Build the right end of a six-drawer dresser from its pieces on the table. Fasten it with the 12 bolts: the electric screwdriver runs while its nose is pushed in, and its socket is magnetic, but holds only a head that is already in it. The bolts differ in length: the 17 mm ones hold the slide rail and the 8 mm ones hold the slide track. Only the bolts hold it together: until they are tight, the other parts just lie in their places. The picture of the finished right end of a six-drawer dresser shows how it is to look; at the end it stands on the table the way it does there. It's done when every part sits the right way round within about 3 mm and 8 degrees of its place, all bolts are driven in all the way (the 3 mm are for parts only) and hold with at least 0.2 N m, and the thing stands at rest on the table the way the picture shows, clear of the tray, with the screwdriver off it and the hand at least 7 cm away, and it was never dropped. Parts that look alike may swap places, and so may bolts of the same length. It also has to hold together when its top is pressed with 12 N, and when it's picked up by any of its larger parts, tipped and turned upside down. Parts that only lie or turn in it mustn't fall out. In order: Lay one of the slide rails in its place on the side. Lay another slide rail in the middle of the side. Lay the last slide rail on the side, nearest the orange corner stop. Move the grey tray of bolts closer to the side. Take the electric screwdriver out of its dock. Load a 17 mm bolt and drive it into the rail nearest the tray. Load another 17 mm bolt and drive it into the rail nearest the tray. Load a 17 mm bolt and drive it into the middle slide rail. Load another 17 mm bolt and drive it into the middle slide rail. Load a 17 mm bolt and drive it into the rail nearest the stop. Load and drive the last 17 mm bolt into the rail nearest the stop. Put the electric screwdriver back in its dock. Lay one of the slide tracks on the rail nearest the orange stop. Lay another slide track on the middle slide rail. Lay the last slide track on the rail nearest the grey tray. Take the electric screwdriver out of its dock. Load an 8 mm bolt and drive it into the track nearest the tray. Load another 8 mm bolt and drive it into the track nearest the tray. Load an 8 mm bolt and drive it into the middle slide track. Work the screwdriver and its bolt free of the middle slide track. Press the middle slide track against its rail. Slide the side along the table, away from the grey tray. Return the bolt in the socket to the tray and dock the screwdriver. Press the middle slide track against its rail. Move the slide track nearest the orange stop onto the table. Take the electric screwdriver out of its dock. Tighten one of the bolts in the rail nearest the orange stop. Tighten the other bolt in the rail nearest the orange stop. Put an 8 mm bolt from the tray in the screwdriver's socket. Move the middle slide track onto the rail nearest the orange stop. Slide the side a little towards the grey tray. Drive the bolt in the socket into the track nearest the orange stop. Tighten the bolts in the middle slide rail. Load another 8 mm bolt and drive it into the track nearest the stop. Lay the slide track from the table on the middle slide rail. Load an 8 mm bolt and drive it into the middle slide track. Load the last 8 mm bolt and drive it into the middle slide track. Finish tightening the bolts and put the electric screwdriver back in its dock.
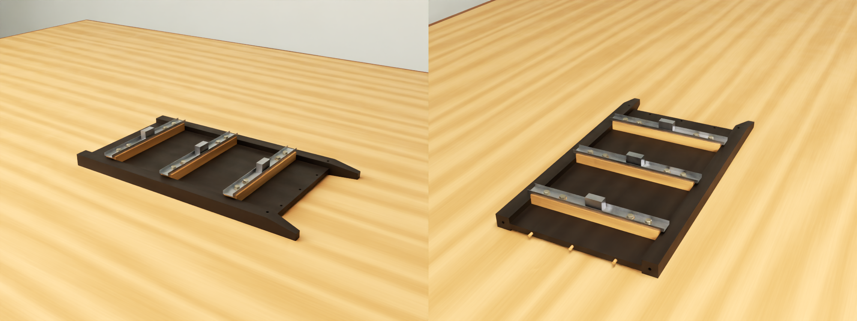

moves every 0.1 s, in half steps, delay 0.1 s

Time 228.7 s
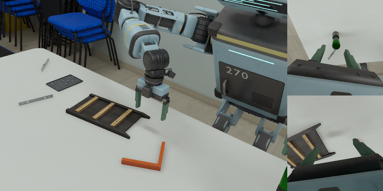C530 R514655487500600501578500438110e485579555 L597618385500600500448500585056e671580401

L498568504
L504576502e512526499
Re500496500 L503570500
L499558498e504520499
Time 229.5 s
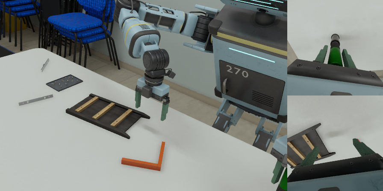C530 R514655487500600501578500437110e485578554 L597641386500600500448500585040e672590400

L500498500500500500468
hold
hold
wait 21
L500492500
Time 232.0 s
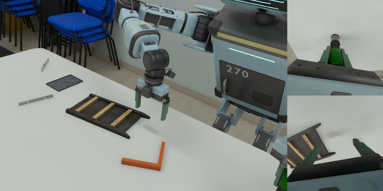C530 R514655487500600501578500438110e485578554 L597641386500600500448500585031e672590400

L500478500
L498460501
L496444501
L497430500
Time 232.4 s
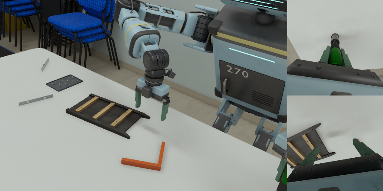C530 R514655486500600501578500438110e485578554 L597635386500600500448500585031e672588400

L502420499
L504412499e494458505
Re498504501 L504408502
L499414516
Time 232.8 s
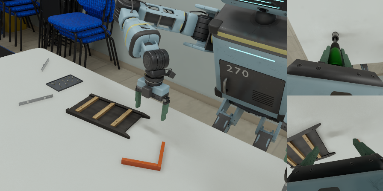C530 R514655486500600501578500438110e485577554 L597617386500600500448500585031e670582401

L489430541e488454511
Re501500502 L480442563
L478454577e483464510
L476460584
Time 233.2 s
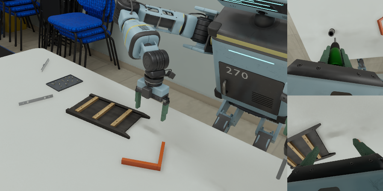C530 R514655487500600500578500437110e485579554 L594604396500600500448501585031e668572403

L476468581
L480472570
L484478555
L491486537
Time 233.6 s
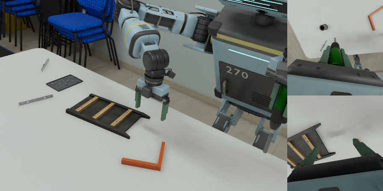C530 R514655487500600501578500438110e485578554 L590597412500600499448501585031e663566404

hold
L500498503
hold
L500498500
hold
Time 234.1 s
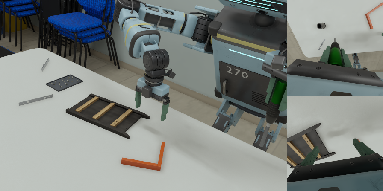C530 R514655487500600501578500438110e485578554 L589596415500600500448500585031e661565405

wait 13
B500498500
B500495500
B500492500
B500490500
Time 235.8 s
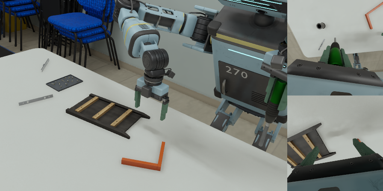C530 R513655487500600501578501438110e484578555 L588596416500600500448500585031e660565405

B500487500
B500485500
B500482500
B500480500
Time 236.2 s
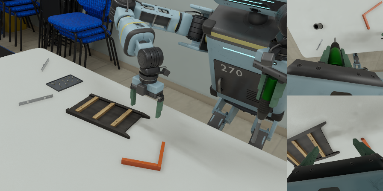C530 R509655491500600501578500438110e480578558 L583596419500600500448500585031e656565409

B500478499
B500476499
B500473500
B500471500
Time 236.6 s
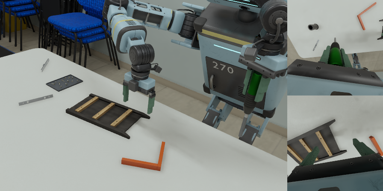C530 R501655497500600501578501437110e473578564 L575596425500600500448500585031e649565414

B500470500
B500468500
B500466500
B500465499
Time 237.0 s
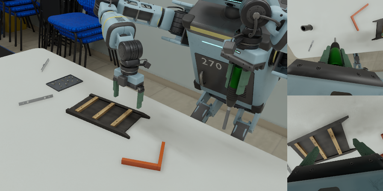C530 R490655505500600501578501437110e463578572 L565596434500600500448500585031e638565423

B500464499
B500463500
B500461500
B500461500
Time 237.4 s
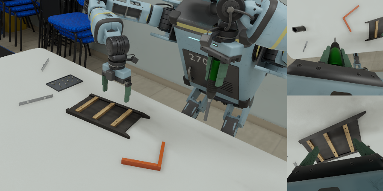C530 R478655515500600501578500437110e451578582 L552596444500600500448500586031e626565432

B500460499
B499460499
B499459500
B500460500
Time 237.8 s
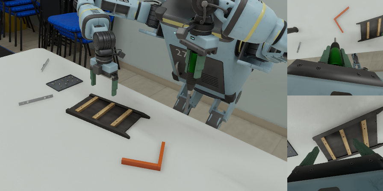C530 R464655527500600501578500437110e437578593 L538596455500600500448500586031e612565443

B500460500
B500460499
B500460499
B500460500
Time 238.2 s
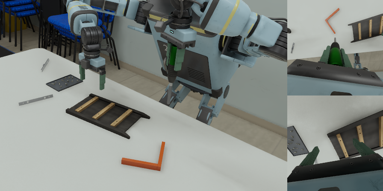C530 R451655538500600501578500437110e424578604 L525596465500600500448500586031e599565454

B500462500
B500463500
B500464499
B500465500
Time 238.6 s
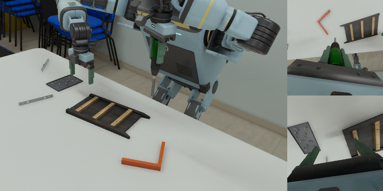C530 R438655548500600501578500437110e411578615 L512596476500600500449500586031e586565464

B500466500
B500468500
B500470499
B500472499
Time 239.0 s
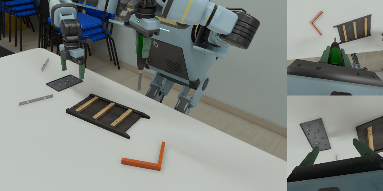C530 R426655557500600501578500437110e399578624 L501596485500600500449500586031e574565473

B500474500
B500476500
B500478500
B500480500
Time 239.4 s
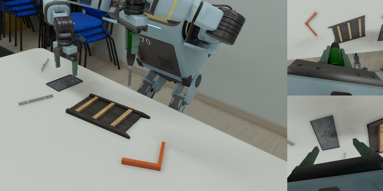C530 R418655564500600501578500437110e390578631 L492596492500600500449500586031e565565480

B500483500
B500486500
B500488500
B500490500
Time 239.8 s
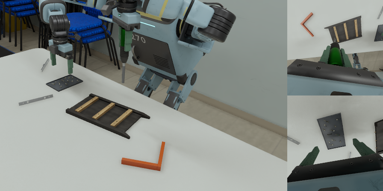C530 R412655568500600501578500437110e385578636 L486596496500600500449500586031e559565485

B500493500
B500496500
hold
hold
